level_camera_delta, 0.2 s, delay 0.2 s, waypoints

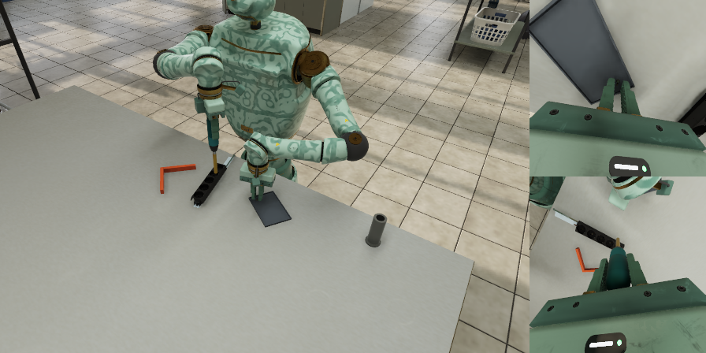R -138 585 924, 1 100 0, 38 0 -92, 32. L -3 844 926, 0 100 0, -96 0 28, 13. Base. Camera 866, 2 63 77, 100 -3 0

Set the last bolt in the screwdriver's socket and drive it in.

R500499500500500500490 L500503500499499499500 B500500500
